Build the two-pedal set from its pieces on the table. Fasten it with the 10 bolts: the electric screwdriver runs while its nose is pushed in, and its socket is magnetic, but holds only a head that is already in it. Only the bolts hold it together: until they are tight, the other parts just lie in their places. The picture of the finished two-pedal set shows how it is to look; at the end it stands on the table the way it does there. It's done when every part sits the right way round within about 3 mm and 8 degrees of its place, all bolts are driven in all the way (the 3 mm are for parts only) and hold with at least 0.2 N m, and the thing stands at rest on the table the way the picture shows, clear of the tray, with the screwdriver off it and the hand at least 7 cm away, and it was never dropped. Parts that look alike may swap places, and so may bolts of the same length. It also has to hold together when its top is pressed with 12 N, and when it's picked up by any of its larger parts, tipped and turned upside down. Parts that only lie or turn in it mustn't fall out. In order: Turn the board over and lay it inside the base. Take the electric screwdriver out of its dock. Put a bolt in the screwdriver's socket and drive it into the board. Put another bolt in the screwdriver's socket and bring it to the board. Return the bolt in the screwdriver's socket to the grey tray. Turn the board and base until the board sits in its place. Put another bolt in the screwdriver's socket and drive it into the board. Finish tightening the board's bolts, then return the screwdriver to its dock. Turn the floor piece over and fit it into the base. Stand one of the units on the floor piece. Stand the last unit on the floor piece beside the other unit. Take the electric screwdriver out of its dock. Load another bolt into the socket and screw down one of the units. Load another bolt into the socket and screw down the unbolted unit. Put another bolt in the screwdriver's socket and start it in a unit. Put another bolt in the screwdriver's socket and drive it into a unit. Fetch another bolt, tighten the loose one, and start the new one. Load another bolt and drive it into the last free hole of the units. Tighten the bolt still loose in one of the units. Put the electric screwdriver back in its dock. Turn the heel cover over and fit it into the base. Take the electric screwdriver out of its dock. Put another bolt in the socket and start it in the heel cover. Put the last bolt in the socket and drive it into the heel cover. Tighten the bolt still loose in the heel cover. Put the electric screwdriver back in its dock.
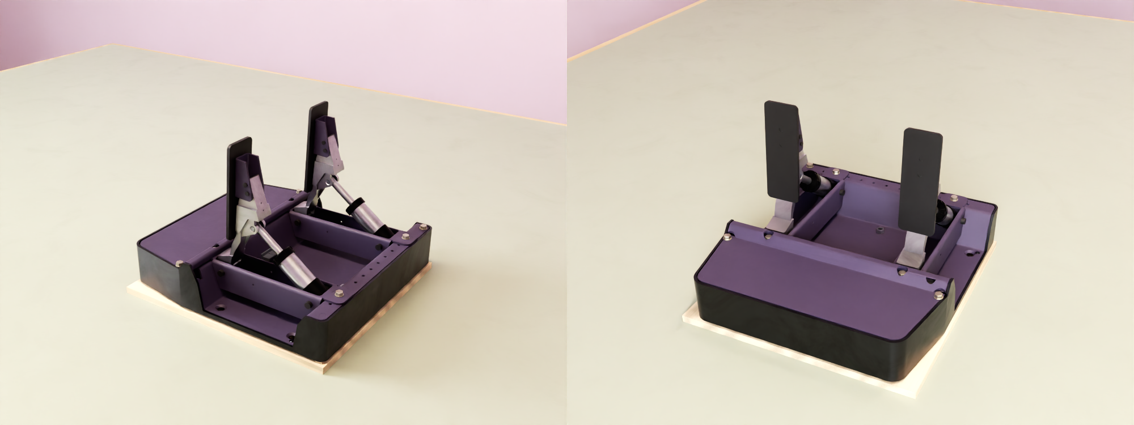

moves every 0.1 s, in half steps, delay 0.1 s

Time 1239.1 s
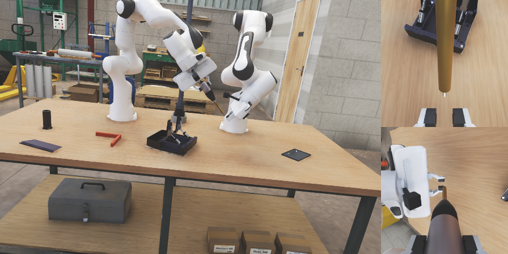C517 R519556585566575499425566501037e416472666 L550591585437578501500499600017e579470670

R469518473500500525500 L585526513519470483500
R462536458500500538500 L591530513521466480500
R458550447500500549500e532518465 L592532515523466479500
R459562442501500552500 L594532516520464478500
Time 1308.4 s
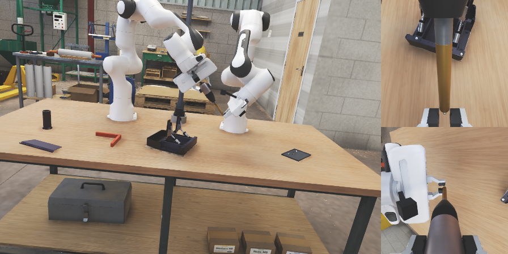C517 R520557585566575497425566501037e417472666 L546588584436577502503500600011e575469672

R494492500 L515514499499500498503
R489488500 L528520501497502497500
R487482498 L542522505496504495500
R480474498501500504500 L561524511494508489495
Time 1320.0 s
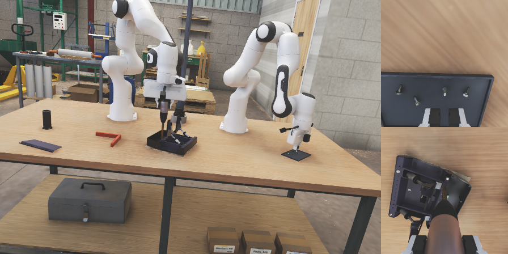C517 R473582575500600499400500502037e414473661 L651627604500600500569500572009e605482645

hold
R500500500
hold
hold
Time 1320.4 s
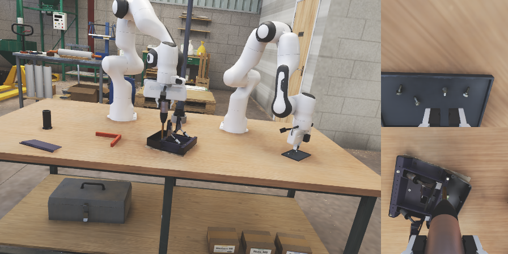C517 R473583575500600499400500502037e414473660 L651627604500600500569500572009e605482645

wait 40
R499498498
hold
hold
R500500500
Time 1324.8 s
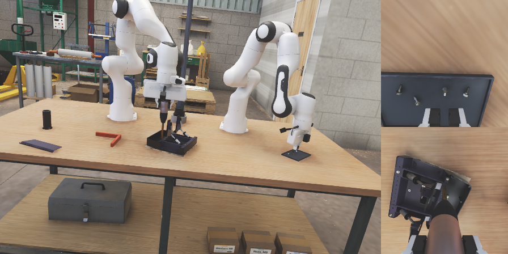C517 R473583575500600499400500502037e414473660 L651627604500600500569500572009e605482645

R500502500
hold
R500500500
hold
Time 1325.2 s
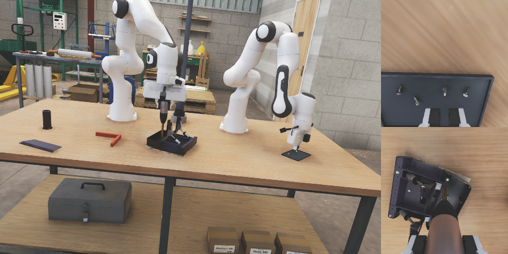C517 R473583575500600499400500502037e414473660 L651627604500600500569500572009e605482645

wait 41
R500500500
hold
R500502500
R500504500
R500506500
R500508500
R500508500
R500508500
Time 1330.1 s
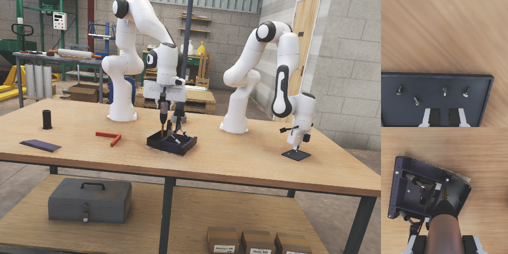C517 R473584575500600499400500502037e415473660 L651627604500600500569500572009e605482645

hold
hold
R499508503
hold
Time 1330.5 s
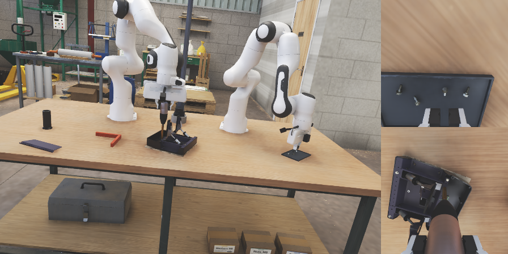C517 R473584575500600500400500502037e415474659 L651627604500600500569500572009e605482645

hold
hold
hold
hold
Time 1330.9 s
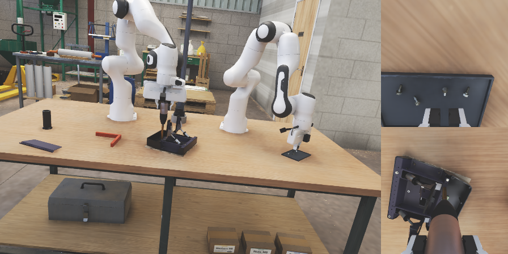C517 R473584575500600499400500502037e415473660 L651627604500600500569500572009e605482645

hold
hold
hold
hold
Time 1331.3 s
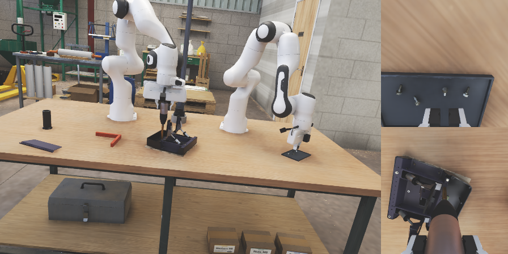C517 R473584575500600499400500502037e415473660 L651627604500600500569500572009e605482645

hold
hold
hold
hold
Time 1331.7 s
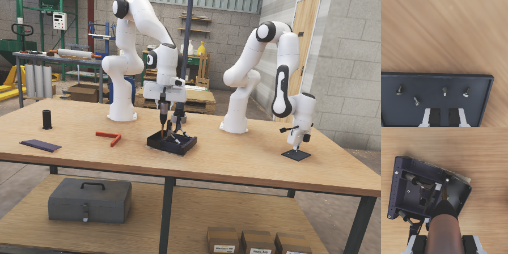C517 R473584575500600499400500502037e415473660 L651627604500600500569500572009e605482645

hold
hold
hold
L500502500
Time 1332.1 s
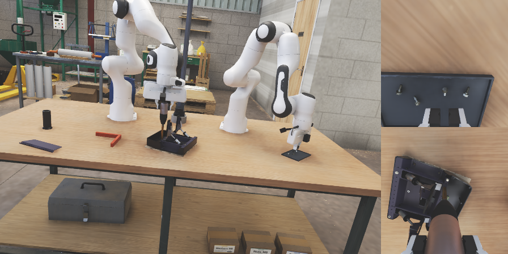C517 R473584575500600499400500502037e415473660 L651627604500600500569500572009e605482645

L500504500
L501510502
L501514502500498500500
L500516500
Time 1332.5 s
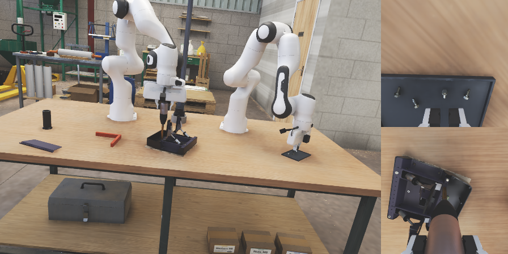C517 R473584575500600499400500502037e415473660 L651628604500600500569500572009e606483645

L501514497
L500514500
L500510500
L500508500
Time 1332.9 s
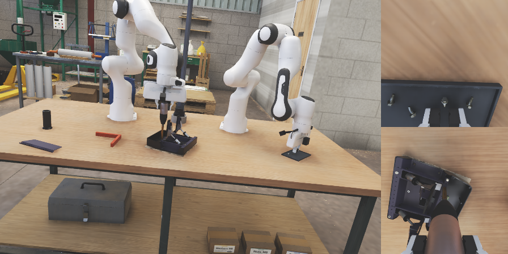C517 R473584575500600499400500502037e415473660 L651631604500600500569500573009e608485642

L500506500
hold
L500504500
hold
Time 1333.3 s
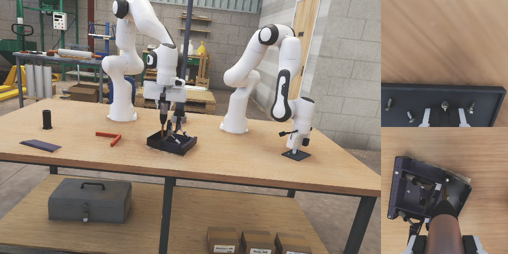C517 R473584575500600499400500502037e415473660 L651632604500600500569500573009e608486642

hold
hold
L500502500501500502500
L500500500500500500497
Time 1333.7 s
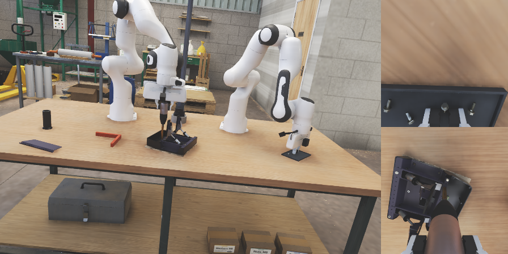C517 R473584575500600499400500502037e415473660 L651633604500600500569500573009e609486641

L500500500500500500500
hold
hold
L500500500500500500497
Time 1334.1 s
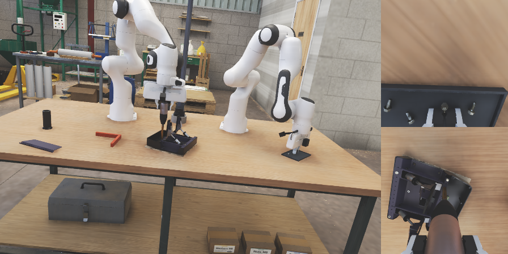C517 R473584575500600499400500502037e415473660 L651633604500600500569500573003e609486641

hold
hold
L500500500500500500506
hold
hold
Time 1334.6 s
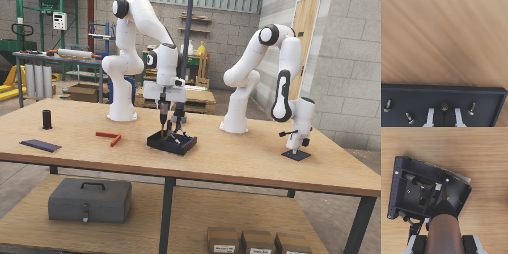C517 R473584575500600499400500502037e415473660 L651633604500600500569500573002e609486641

L500498500
L500494500
L500488500
L500484500
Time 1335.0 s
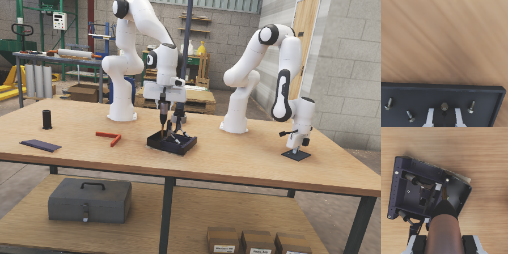C517 R473584575500600499400500502037e415473660 L651632604500600500569500573002e608486642

L502482499
L502484499
L501488497
L500494500
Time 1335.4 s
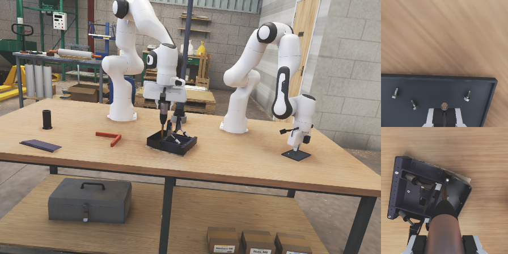C517 R473584575500600499400500502037e415473660 L651629603500600500569500573002e606484644

hold
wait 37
L500500500500500500490
R500506500 L491494499501498502500
L482486498
